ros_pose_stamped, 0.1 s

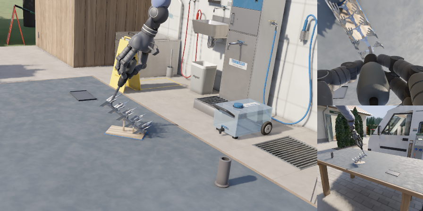R 862 -631 254, 30 -26 -92, 94 22 25, 19, tips 0 -21 176, 15 21 177, -15 19 178. Base. Camera 1628 721 657, -54 -78 -32, -84 54 8
pose: {position: {x: 0.8617, y: -0.6307, z: 0.2537}, orientation: {x: 0.625, y: 0.753, z: -0.004, w: 0.206}}
gripper: {position: 0.0192}
thumb: {thumb_x: 0.0000, thumb_y: -0.0214, thumb_z: 0.1762}
index: {index_x: 0.0152, index_y: 0.0211, index_z: 0.1775}
middle: {middle_x: -0.0152, middle_y: 0.0195, middle_z: 0.1775}
base: {forward: 0.0000, left: 0.0000, turn_left: 0.000}

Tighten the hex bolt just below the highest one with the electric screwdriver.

pose: {position: {x: 0.8607, y: -0.6305, z: 0.2529}, orientation: {x: 0.625, y: 0.753, z: -0.005, w: 0.207}}
gripper: {position: 0.0044}
thumb: {thumb_x: 0.0000, thumb_y: -0.0011, thumb_z: 0.1681}
index: {index_x: 0.0152, index_y: 0.0025, index_z: 0.1700}
middle: {middle_x: -0.0152, middle_y: 0.0038, middle_z: 0.1713}
base: {forward: -0.0001, left: -0.0001, turn_left: 0.000}
